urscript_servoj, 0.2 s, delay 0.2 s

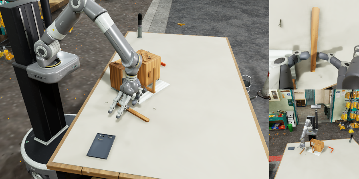R joints -15 38 -18 97 -4 56 83, 633 -2 37, -1 -5 -100, -25 -97 5, 27, tips 0 -26 158, 30 125 157, 0 24 160, -30 125 157. Torso joints 642. Base. Camera 1168 -934 855, -40 73 -55, 88 48 0
servoj([-0.2582, 0.6611, -0.3144, 1.6909, -0.0701, 0.9704, 1.4458])
rq_move(211)
set_thumb([0.000, -0.026, 0.158])
set_index([0.030, 0.125, 0.157])
set_middle([0.000, 0.024, 0.160])
set_ring([-0.030, 0.125, 0.157])
set_torso([0.642])
set_base([0.000, 0.000, 0.0000])

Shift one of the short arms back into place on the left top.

servoj([-0.2785, 0.6613, -0.3421, 1.6876, -0.0543, 0.9847, 1.4277])
set_index([0.030, 0.124, 0.157])
set_ring([-0.030, 0.125, 0.156])
set_base([0.000, 0.000, -0.0001])
